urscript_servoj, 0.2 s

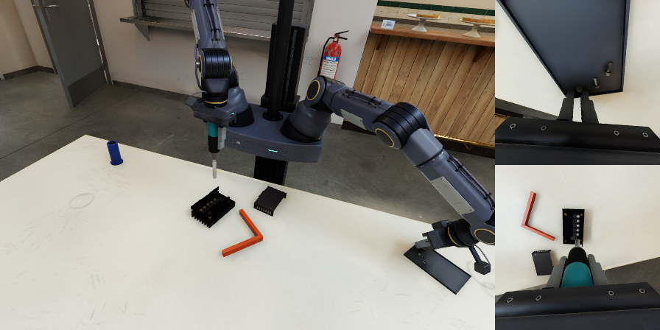R joints -34 27 -9 107 -18 56 47, 406 -71 1011, 2 -1 -100, -18 -98 0, 33. L joints 32 71 -55 51 29 82 148, 338 591 778, -40 -25 -88, 53 -85 0, 11. Torso joints 542. Base. Camera 1037 223 1420, -78 -24 -57, -33 94 6
servoj([-0.5924, 0.4689, -0.1591, 1.8600, -0.3137, 0.9745, 0.8249]) # right
rq_move(178) # right
servoj([0.5527, 1.2389, -0.9618, 0.8858, 0.5032, 1.4345, 2.5886]) # left
rq_move(230) # left
set_torso([0.542])
set_base([0.000, 0.000, 0.0000])

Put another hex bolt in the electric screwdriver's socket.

servoj([-0.5930, 0.4674, -0.1588, 1.8591, -0.3134, 0.9768, 0.8251]) # right
rq_move(255) # right
rq_move(255) # left
